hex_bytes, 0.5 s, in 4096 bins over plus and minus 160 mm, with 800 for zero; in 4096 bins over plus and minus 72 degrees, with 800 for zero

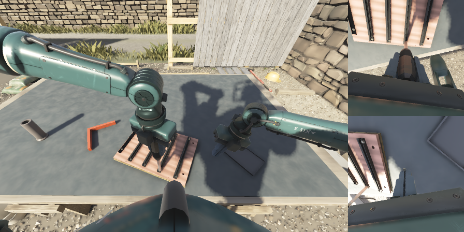R 166 455 277, -35 93 -4, 93 35 -12, 2. L -52 342 223, 0 100 0, 88 0 -47, 30. Base. Head 0 43. Camera 510, 0 68 73, 100 0 0

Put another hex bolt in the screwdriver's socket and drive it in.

7C15818C78E1813460FFF804807807800800800FFF800800800800800
